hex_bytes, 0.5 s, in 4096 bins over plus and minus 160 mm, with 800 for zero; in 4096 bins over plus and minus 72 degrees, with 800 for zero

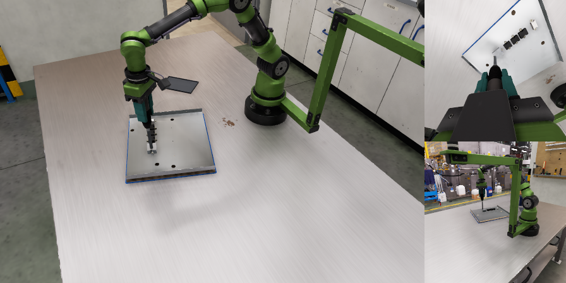R -199 573 752, 1 100 0, 33 0 95, 30. Camera 752, 0 67 74, 100 0 0

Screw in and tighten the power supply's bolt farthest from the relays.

7E07BA86D800800800FFD
